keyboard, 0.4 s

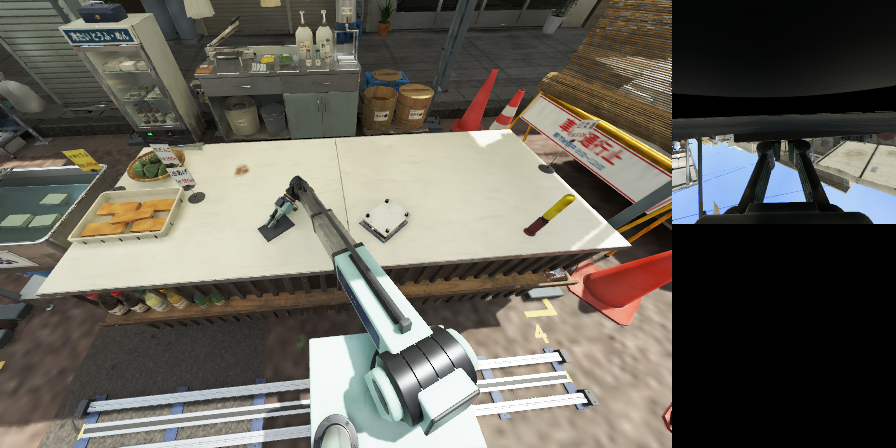R -308 832 638, -59 45 -67, 75 0 -66, 7. Base. Head -5 52. Camera 852, 0 79 61, 100 0 0

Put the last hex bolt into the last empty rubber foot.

> d2 r7 x1
